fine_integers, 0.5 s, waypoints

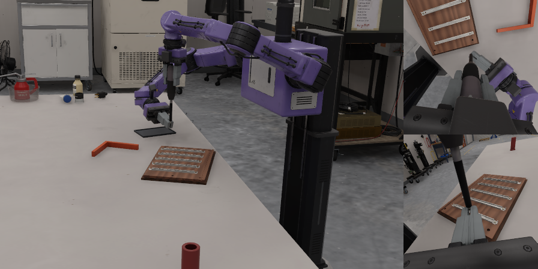R 456 -99 96, -17 95 -26, 98 18 0, 3. L 453 -86 259, 0 -1 -100, 57 -82 1, 32. Base. Camera 1130 1771 667, -38 -88 -29, -92 39 4
45561,-9889,9579,-12520,-14998,-9568,283,45268,-8605,25938,29895,9422,15,3174,0,0,0

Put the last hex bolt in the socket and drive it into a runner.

45434,-9475,9513,-10728,-12823,-10787,548,45274,-8605,25885,29910,9428,2,2188,-4,1,4
